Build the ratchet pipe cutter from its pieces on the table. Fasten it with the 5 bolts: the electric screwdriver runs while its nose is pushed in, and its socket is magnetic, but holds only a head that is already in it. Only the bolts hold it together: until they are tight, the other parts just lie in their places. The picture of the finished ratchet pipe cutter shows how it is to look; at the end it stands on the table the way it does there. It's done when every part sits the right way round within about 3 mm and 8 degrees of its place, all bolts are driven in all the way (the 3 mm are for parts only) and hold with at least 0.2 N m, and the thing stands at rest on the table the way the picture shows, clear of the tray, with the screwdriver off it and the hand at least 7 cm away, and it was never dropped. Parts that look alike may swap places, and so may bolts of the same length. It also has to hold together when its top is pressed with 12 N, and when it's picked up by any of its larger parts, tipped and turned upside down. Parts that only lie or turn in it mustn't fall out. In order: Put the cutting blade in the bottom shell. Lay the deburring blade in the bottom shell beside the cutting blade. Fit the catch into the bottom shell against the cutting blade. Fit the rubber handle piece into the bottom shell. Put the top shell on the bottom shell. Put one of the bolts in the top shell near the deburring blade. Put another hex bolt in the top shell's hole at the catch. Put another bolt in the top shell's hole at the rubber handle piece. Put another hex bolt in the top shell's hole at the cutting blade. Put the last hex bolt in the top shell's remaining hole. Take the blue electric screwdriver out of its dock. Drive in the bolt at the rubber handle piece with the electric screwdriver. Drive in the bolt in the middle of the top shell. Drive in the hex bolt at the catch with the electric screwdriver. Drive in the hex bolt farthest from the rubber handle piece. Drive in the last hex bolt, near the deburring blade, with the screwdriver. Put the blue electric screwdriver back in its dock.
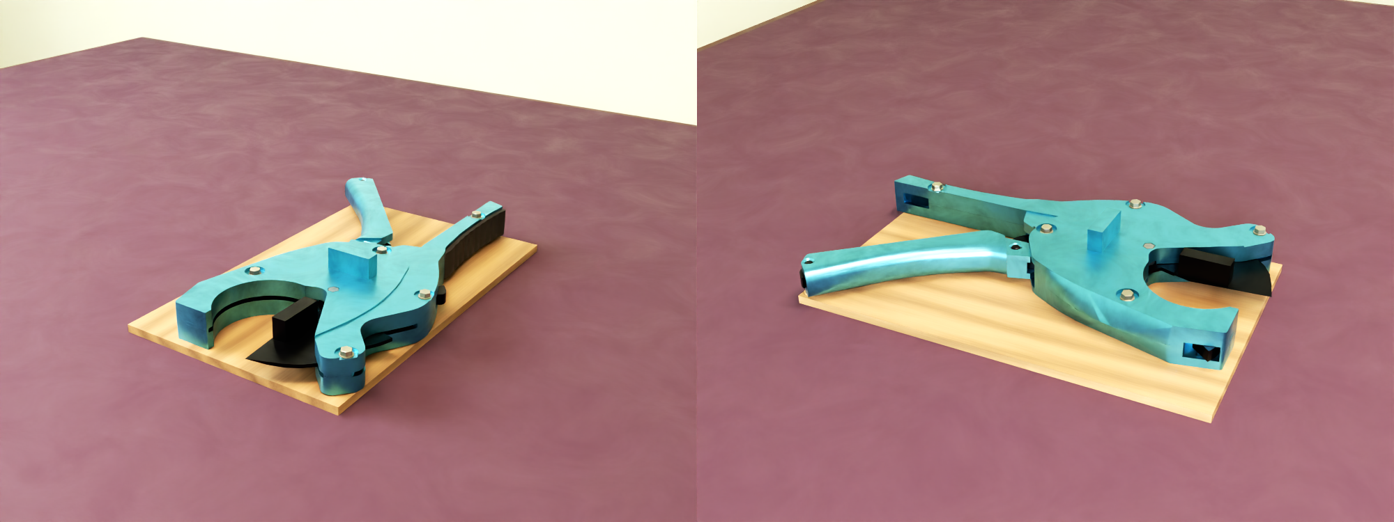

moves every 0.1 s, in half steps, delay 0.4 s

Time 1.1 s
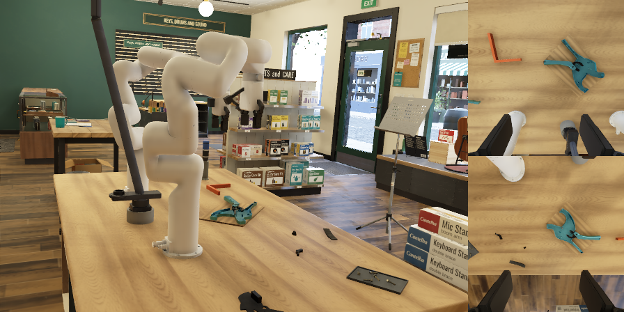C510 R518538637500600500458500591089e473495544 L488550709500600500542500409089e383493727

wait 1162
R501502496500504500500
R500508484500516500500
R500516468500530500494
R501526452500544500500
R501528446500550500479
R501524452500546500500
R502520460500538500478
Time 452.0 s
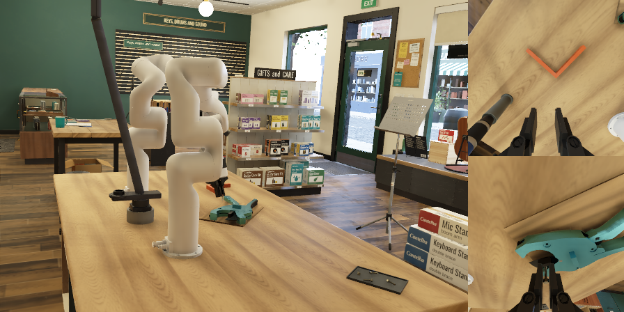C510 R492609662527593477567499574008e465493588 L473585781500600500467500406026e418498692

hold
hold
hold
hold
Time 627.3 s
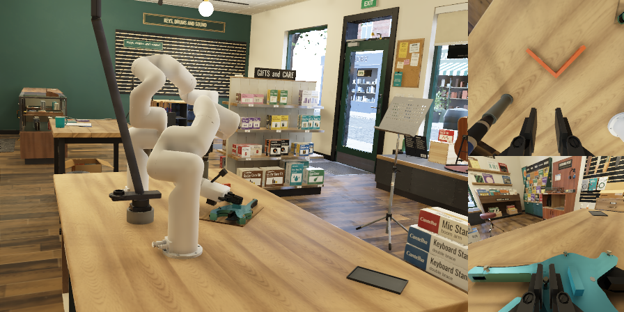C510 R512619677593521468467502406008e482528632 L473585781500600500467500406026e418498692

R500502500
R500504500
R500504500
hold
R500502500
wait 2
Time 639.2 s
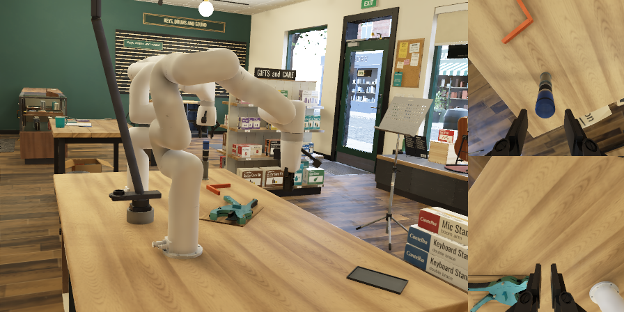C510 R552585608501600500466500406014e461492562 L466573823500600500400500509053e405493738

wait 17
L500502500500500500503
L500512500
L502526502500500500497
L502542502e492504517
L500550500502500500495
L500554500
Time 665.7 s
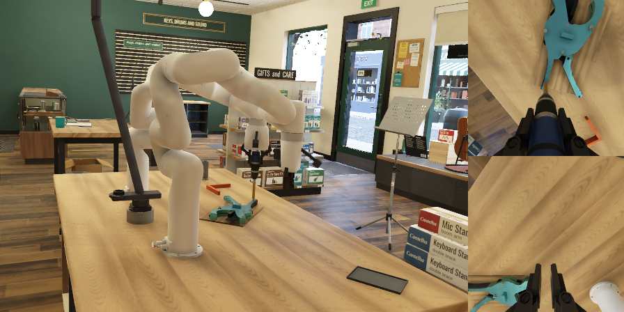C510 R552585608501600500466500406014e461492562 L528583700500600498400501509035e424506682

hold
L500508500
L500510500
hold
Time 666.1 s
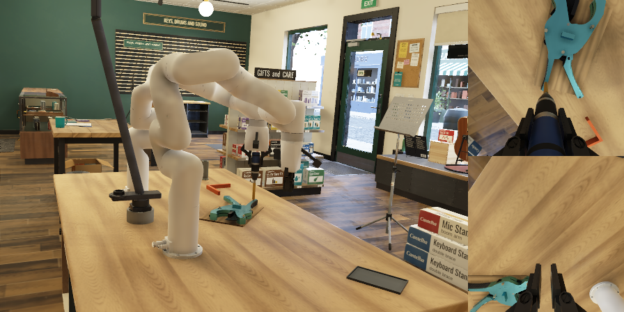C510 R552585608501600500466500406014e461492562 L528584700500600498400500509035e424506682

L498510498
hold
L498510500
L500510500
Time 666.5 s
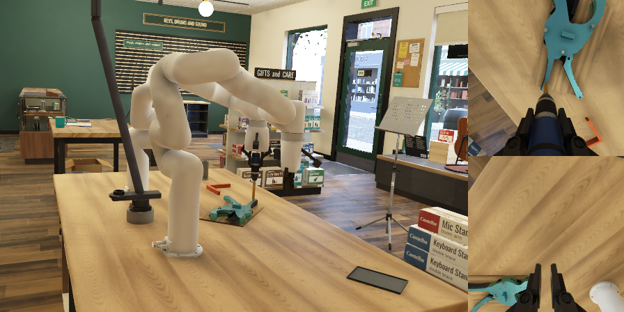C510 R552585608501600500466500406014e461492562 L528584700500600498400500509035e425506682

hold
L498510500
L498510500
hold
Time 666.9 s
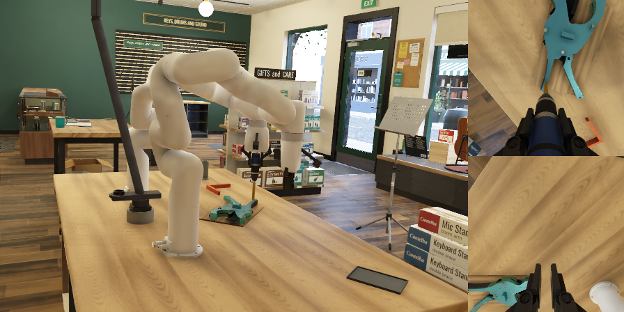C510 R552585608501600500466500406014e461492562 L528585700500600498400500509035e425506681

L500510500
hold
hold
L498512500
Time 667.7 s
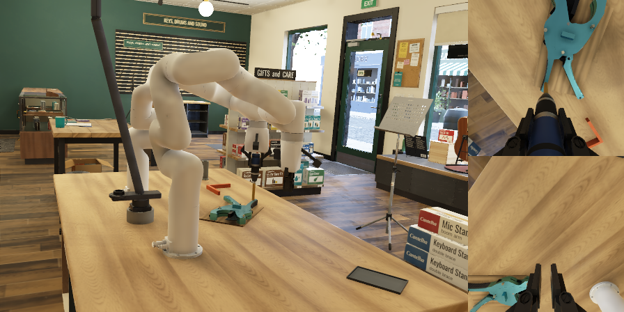C510 R552585608501600500466500406014e461492562 L528585700500600498400500509035e425506681

hold
L500510500
hold
hold
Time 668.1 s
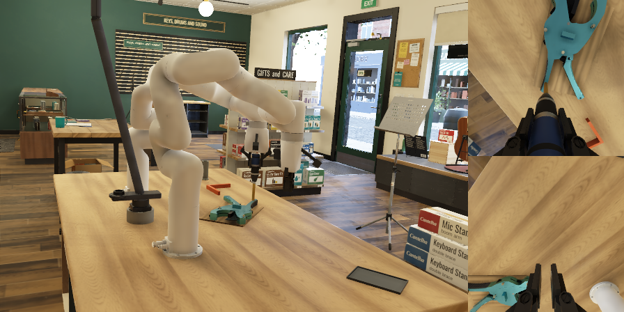C510 R552585608501600500466500406014e461492562 L528585700500600498400500509035e425506681

L498510500
L498512500
hold
L500510500
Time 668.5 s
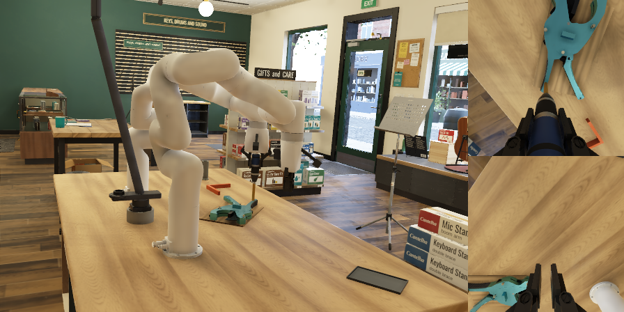C510 R552585608501600500466500406014e461492562 L528586700500600498400500509035e425507681

hold
hold
L498510500
hold
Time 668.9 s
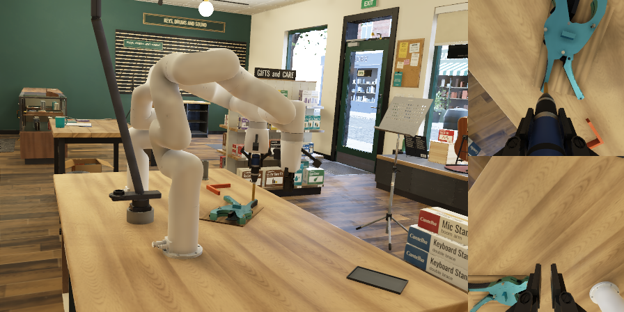C510 R552585608501600500466500406014e461492562 L528586700500600498400500509035e425507681

L500510500
L500510500
hold
L498510500
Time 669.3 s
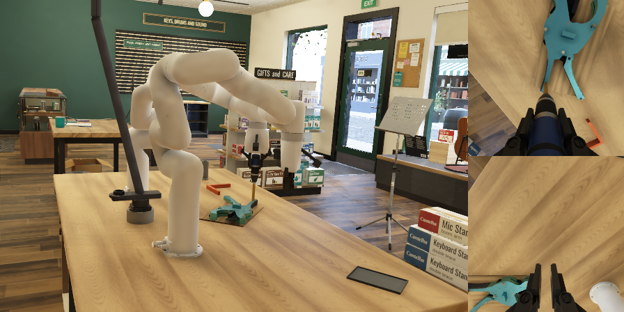C510 R552585608501600500466500406014e461492562 L528586700500600498400500509035e425507681

L498512500
hold
hold
hold
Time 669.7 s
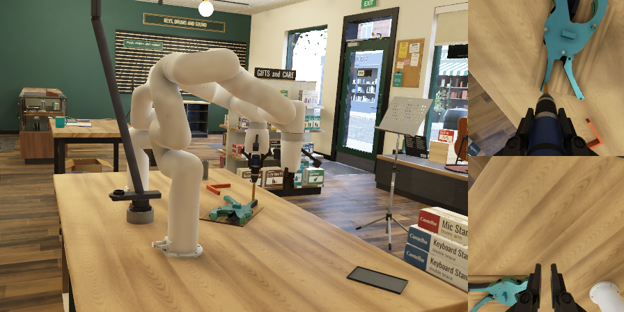C510 R552585608501600500466500406014e461492562 L528586700500600498400500508035e425507681

hold
L498510500
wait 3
L500512500
hold
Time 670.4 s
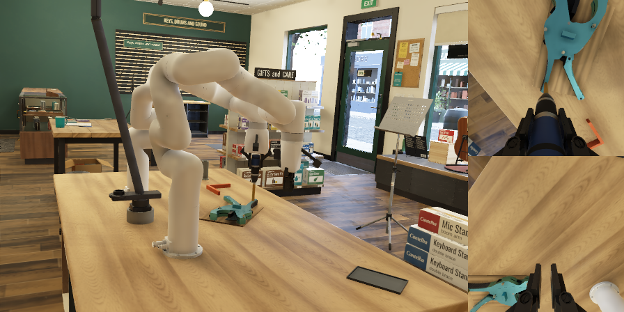C510 R552585608501600500466500406014e461492562 L528586700500600498400500509035e425507681

hold
hold
hold
hold
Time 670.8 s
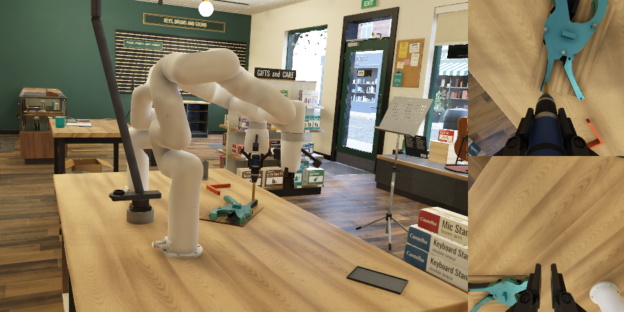C510 R552585608501600500466500406014e461492562 L528586700500600498400500509035e425507681

Le503540448
hold
hold
hold
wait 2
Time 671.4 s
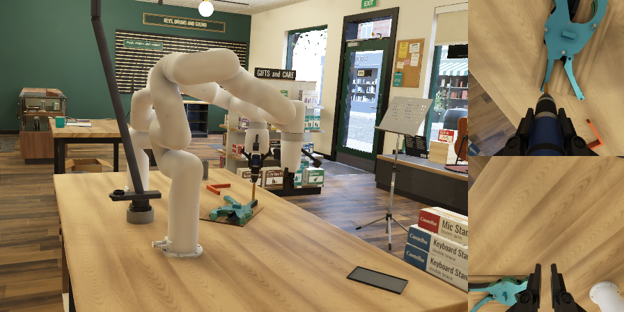C510 R552585608501600500466500406014e461492562 L528586700500600497400500509035e426511675

hold
hold
hold
hold
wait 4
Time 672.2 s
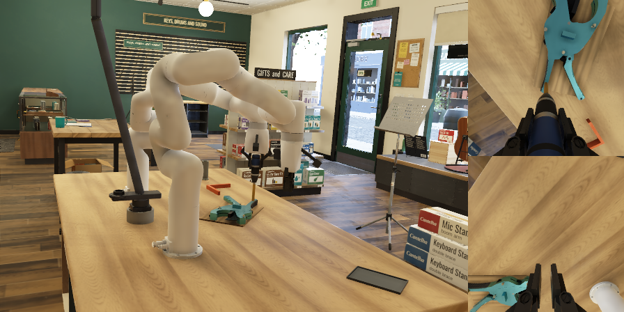C510 R552585608501600500466500406014e461492562 L528586700500600498400500509035e426512675

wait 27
L498510500
L498496500
L498478502
L496458497
L493442489
L479452461
L459478432502500502500
L449494416
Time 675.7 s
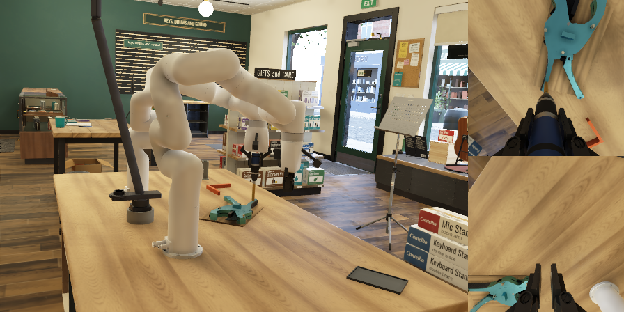C510 R552585608501600500466500406014e461492562 L528584700500600498400501509035e425511675

L450496422
L460498440
L470498453
L483498475500500502500
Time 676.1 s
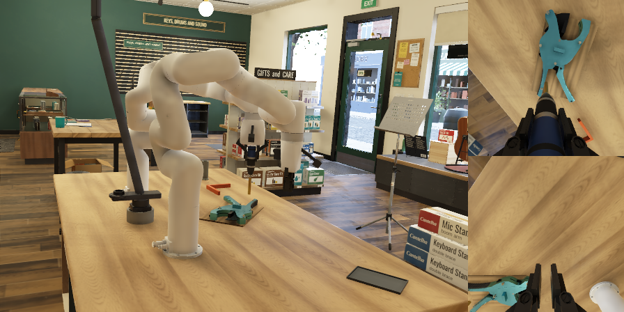C510 R552585608501600500466500406014e461492562 L522576689500600499400501510035e418509674

L493498491
L500498498
hold
hold
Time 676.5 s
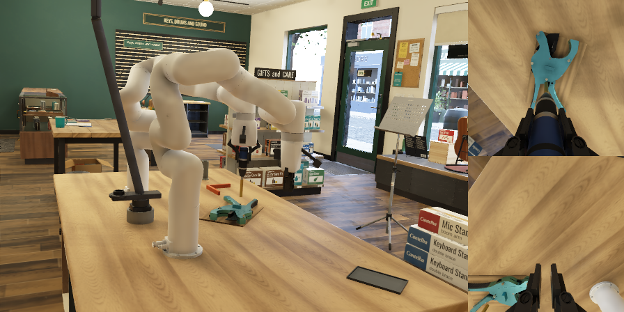C510 R552585608501600500466500406014e461492562 L513576677500600499400500509035e407509671

hold
hold
hold
hold
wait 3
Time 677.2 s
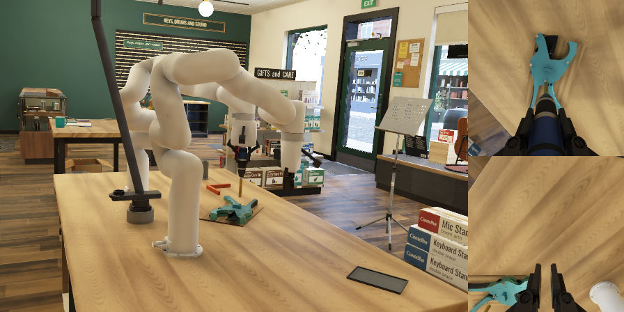C510 R552585608501600500466500406014e461492562 L514576676500600499400500509035e407509671

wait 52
L500502500502500500500
L502508500502500498500
L502512500
L500512500
L500512500
L500512500
L500510502
L500510500
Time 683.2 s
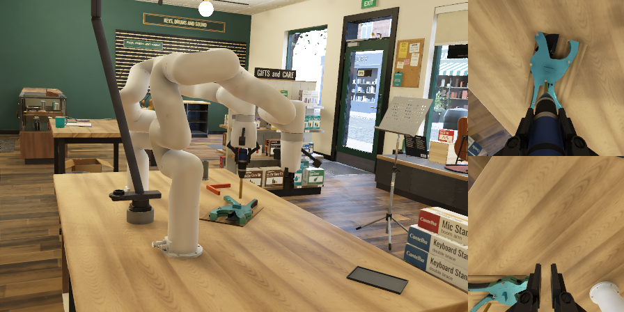C510 R552585608501600500466500406014e461492562 L514578677500600500400500509035e407509670

L500510500
L500512500
L500512500
L500510498
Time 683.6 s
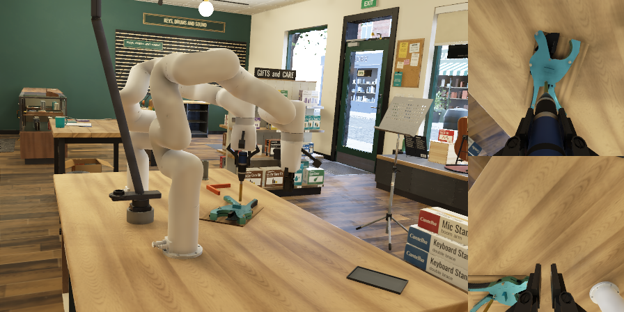C510 R552585608501600500466500406014e461492562 L514581677500600500400500509035e407510670

L500512500
hold
L498510500
hold
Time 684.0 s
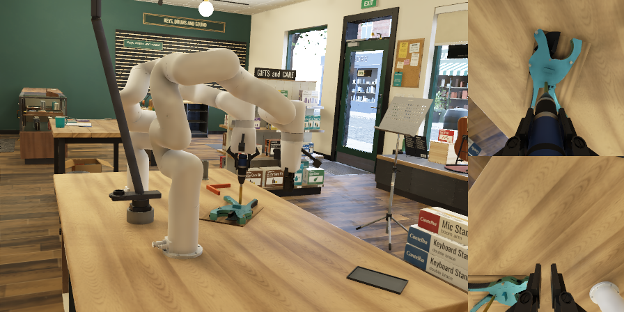C510 R552585608501600500466500406014e461492562 L514583676500600500400500509035e408511669

L498508500
L500510500
L500510500
hold
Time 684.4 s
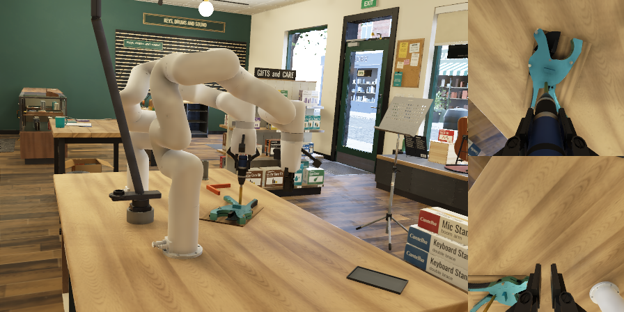C510 R552585608501600500466500406014e461492562 L514584676500600500400500509035e408511669

L498510500
hold
hold
L500510500
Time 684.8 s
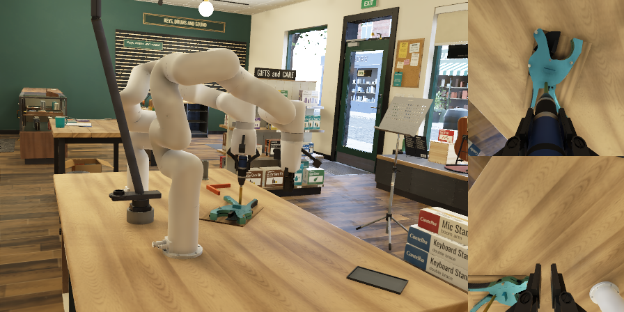C510 R552585608501600500466500406014e461492562 L514585676500600500400500509035e408511669

hold
L498510500
L498510500
hold
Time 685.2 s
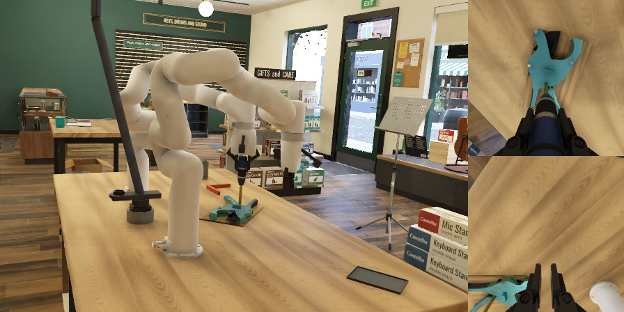C510 R552585608501600500466500406014e461492562 L514585676500600500400500509035e408511669

L500510500
hold
L498510500
L498512500
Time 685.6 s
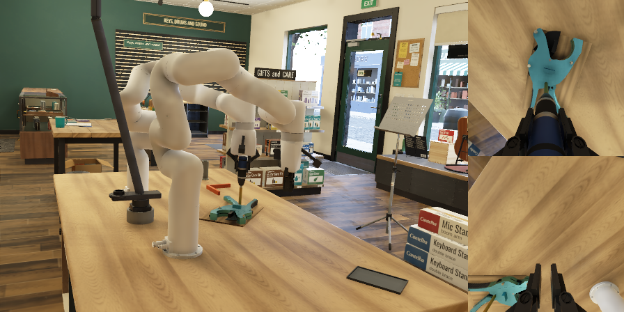C510 R552585608501600500466500406014e461492562 L514585676500600500400500509035e408511669

hold
hold
hold
hold
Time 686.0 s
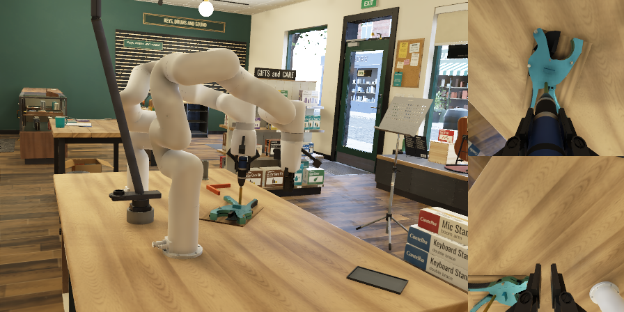C510 R552585608501600500466500406014e461492562 L514585676500600500400500509035e408511669

L500512500
hold
hold
hold
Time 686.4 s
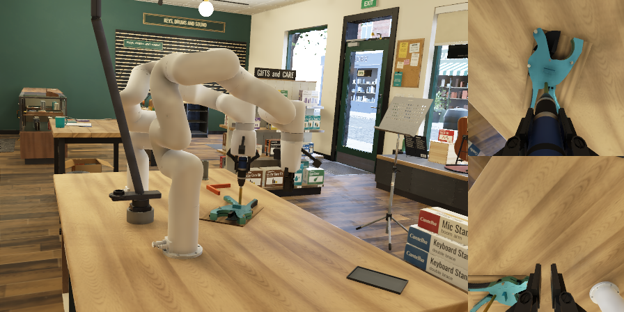C510 R552585608501600500466500406014e461492562 L514586676500600500400500509035e408511669

L498510500
hold
L498510500
hold
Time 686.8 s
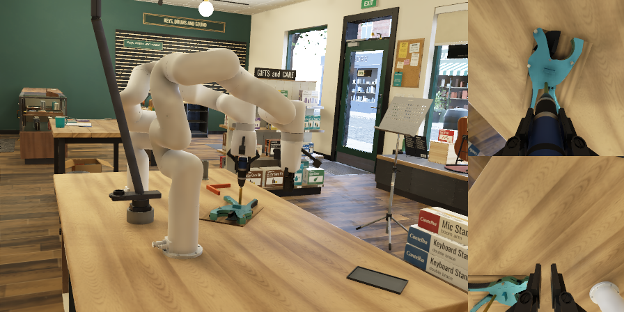C510 R552585608501600500466500406014e461492562 L514586677499600500400499509035e409511669

L500512500
hold
hold
L498510500
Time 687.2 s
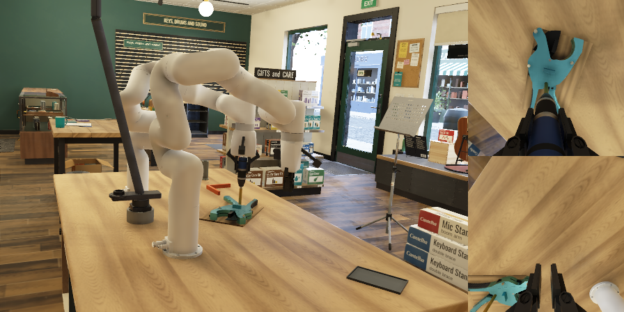C510 R552585608501600500466500406014e461492562 L514586676500600500400500509035e408511669

hold
hold
L500510502
hold
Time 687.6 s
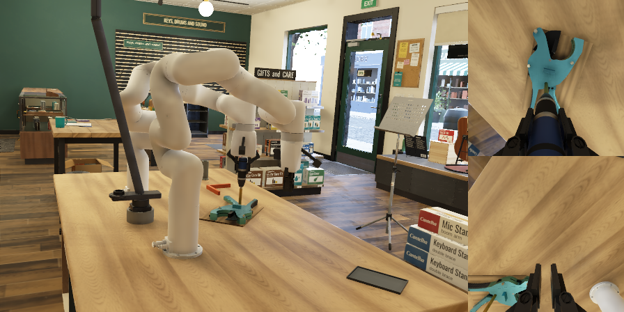C510 R552585608501600500466500406014e461492562 L514586676499600500400499509035e409511669

L498512500
hold
hold
hold
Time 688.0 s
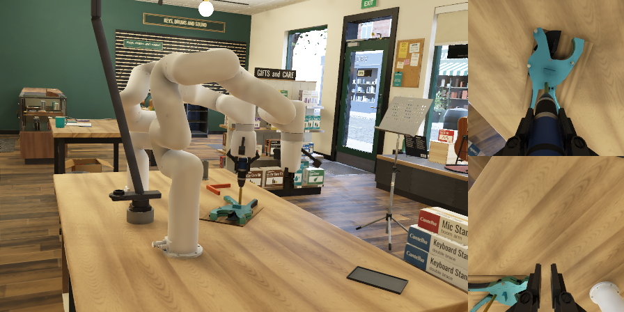C510 R552585608501600500466500406014e461492562 L514586676500600500400500509035e408511669

hold
L498510500
hold
hold
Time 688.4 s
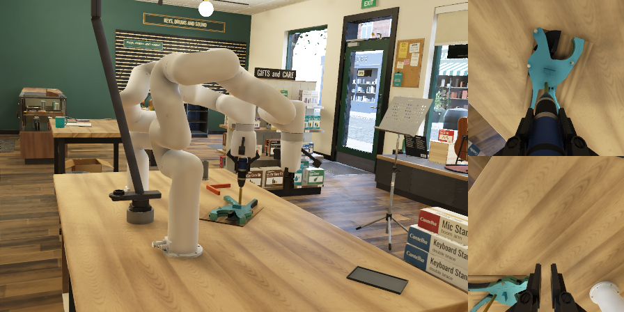C510 R552585608501600500466500406014e461492562 L514586676500600500400500509035e408511669

hold
hold
Le501468536
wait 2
L498512500
L498512500
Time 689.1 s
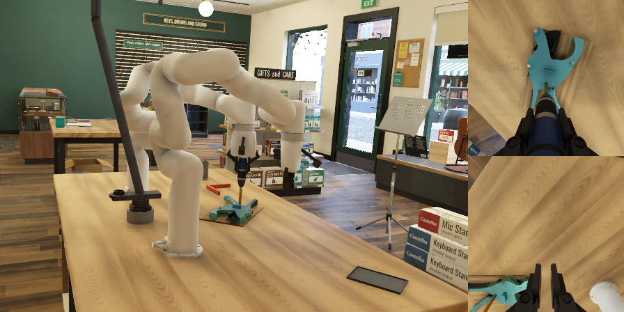C510 R552585608501600500466500406014e461492562 L514586676500600501400500509035e408509672

hold
hold
hold
hold
hold
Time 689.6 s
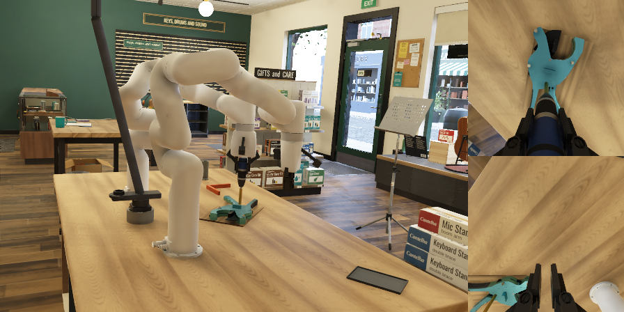C510 R552585608501600500466500406014e461492562 L514586677500600500400500509035e409507674

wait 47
L498510500
L498498500
L498480500
L498466500
L503452496
L517454478
L530470458
L536484442
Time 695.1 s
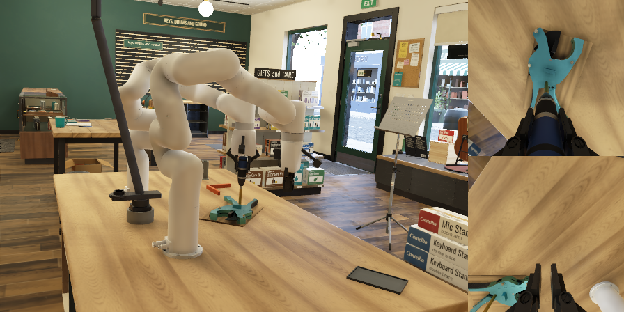C510 R552585608501600500466500406014e461492562 L514585677501600500400501509035e408507674

L538494443
L533498454
L523498467
L512498484
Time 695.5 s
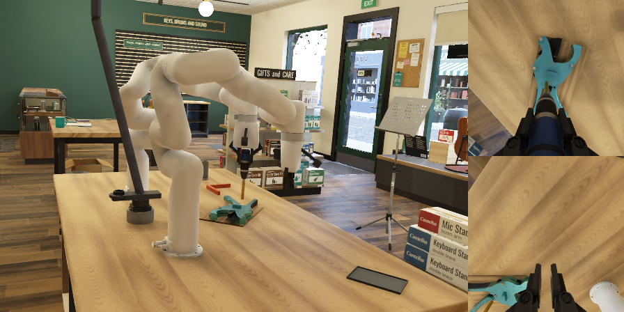C510 R552585608501600500466500406014e461492562 L518576670500600500400500509035e413508674

hold
L502498500
hold
hold
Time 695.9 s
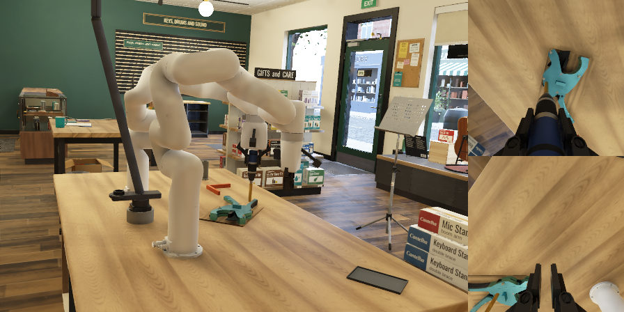C510 R552585608501600500466500406014e461492562 L524576662500600500400500509035e418511672

hold
hold
hold
hold
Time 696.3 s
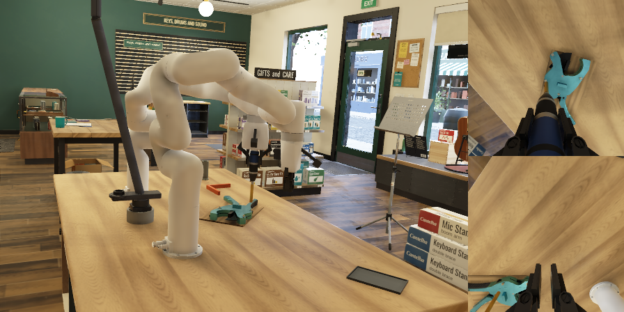C510 R552585608501600500466500406014e461492562 L524576661500600500400500509035e418511671

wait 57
L502504502
L501508504498500498500
L501512504
L500510500
L500510498
L500510500
L500510500
L500512500
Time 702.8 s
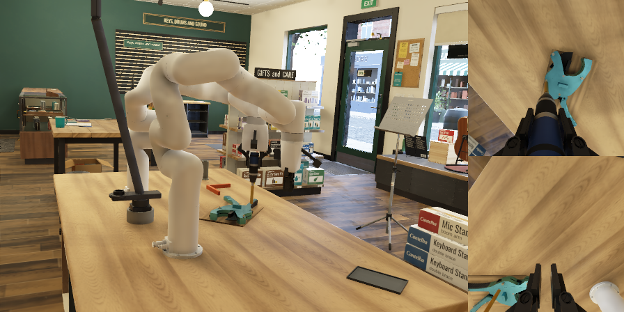C510 R552585608501600500466500406014e461492562 L525578662501600499400501509035e418511671

L500512500
L500510500
L500510500
L500510500
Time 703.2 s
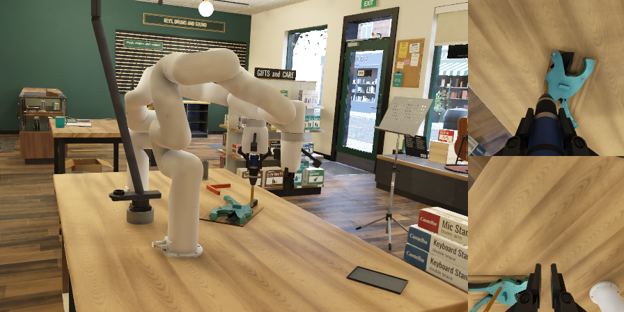C510 R552585608501600500466500406014e461492562 L525581661501600499400501509035e418512670

L500514500
L498514500
hold
L498508500
